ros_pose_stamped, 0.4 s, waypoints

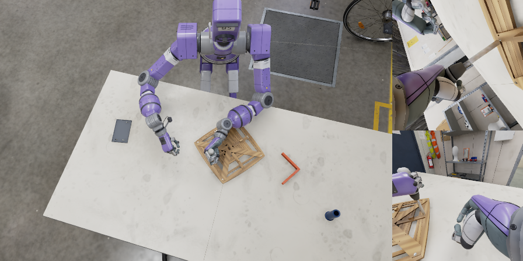R 581 -242 84, 0 57 -82, 100 0 0, 0, tips 18 36 107, 18 58 108, 7 43 74, -10 40 66. L 695 -45 153, 96 26 -5, -26 96 4, 0, tips 35 -64 102, 20 -39 67, 6 -38 66, -9 -35 60. Base. Camera 1170 -88 1689, -40 -4 -92, -1 100 -3
right_pose: {position: {x: 0.5810, y: -0.2424, z: 0.0840}, orientation: {x: -0.674, y: -0.675, z: -0.213, w: 0.213}}
right_gripper: {position: 0.0000}
right_thumb: {thumb_x: 0.0177, thumb_y: 0.0360, thumb_z: 0.1066}
right_index: {index_x: 0.0184, index_y: 0.0576, index_z: 0.1078}
right_middle: {middle_x: 0.0065, middle_y: 0.0433, middle_z: 0.0737}
right_ring: {ring_x: -0.0099, ring_y: 0.0400, ring_z: 0.0661}
left_pose: {position: {x: 0.6947, y: -0.0448, z: 0.1534}, orientation: {x: -0.081, y: 0.722, z: 0.105, w: 0.679}}
left_gripper: {position: 0.0000}
left_thumb: {thumb_x: 0.0350, thumb_y: -0.0643, thumb_z: 0.1022}
left_index: {index_x: 0.0201, index_y: -0.0386, index_z: 0.0665}
left_middle: {middle_x: 0.0060, middle_y: -0.0376, middle_z: 0.0661}
left_ring: {ring_x: -0.0092, ring_y: -0.0349, ring_z: 0.0599}
base: {forward: 0.0000, left: 0.0000, turn_left: 0.000}

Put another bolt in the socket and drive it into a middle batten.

right_pose: {position: {x: 0.5807, y: -0.2424, z: 0.0840}, orientation: {x: -0.674, y: -0.675, z: -0.213, w: 0.213}}
right_thumb: {thumb_x: 0.0177, thumb_y: 0.0360, thumb_z: 0.1067}
right_index: {index_x: 0.0182, index_y: 0.0574, index_z: 0.1076}
right_middle: {middle_x: 0.0065, middle_y: 0.0432, middle_z: 0.0734}
right_ring: {ring_x: -0.0099, ring_y: 0.0400, ring_z: 0.0654}
left_pose: {position: {x: 0.6943, y: -0.0474, z: 0.1524}, orientation: {x: -0.081, y: 0.722, z: 0.104, w: 0.679}}
left_thumb: {thumb_x: 0.0340, thumb_y: -0.0643, thumb_z: 0.1023}
left_index: {index_x: 0.0207, index_y: -0.0466, index_z: 0.0576}
left_middle: {middle_x: 0.0062, middle_y: -0.0457, middle_z: 0.0593}
left_ring: {ring_x: -0.0097, ring_y: -0.0421, ring_z: 0.0533}
base: {forward: 0.0001, left: 0.0001, turn_left: 0.000}
